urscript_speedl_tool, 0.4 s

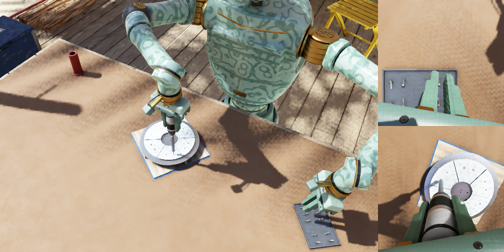R -55 787 703, 0 100 0, -87 0 50, 33. L 356 905 484, -34 94 7, 8 -4 100, 10. Base. Camera 976, 0 75 66, 100 0 0

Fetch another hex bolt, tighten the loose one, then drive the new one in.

speedl(in_tool([0.000, 0.000, 0.000, 0.00, 0.00, 0.00]), a=5) # right
rq_move(202) # right
speedl(in_tool([-0.128, -0.114, -0.022, 0.36, -0.55, -0.24]), a=5) # left
rq_move(232) # left
set_base([0.000, 0.000, 0.000])
